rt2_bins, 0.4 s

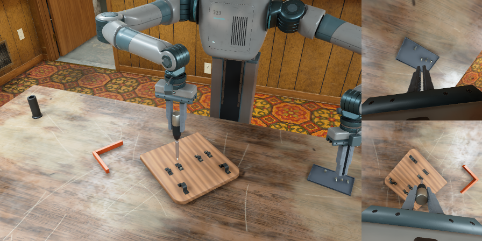R 634 -63 201, -1 0 -100, -4 -100 0, 31. L 524 508 62, 17 8 -98, -44 90 0, 7. Base. Camera 1486 259 857, -77 -28 -57, -33 94 -1

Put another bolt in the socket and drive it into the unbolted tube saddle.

0 128 128 128 128 128 128 211 124 144 112 142 87 68 238 128 128 128
